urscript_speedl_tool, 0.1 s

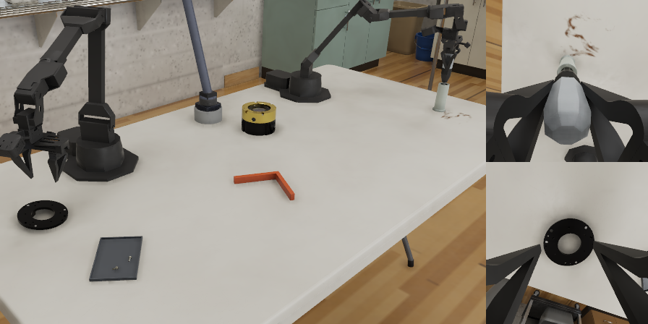R -471 602 1100, 0 100 -1, 97 0 -25, 66. L 766 533 1867, 0 100 1, -51 1 -86, 33. Camera 703, 1 45 89, 100 -2 0

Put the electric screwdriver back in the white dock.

speedl(in_tool([0.000, 0.000, 0.000, 0.00, 0.00, 0.00]), a=5) # right
rq_move(0) # right
speedl(in_tool([0.002, -0.001, 0.014, 0.00, 0.00, 0.00]), a=5) # left
rq_move(144) # left
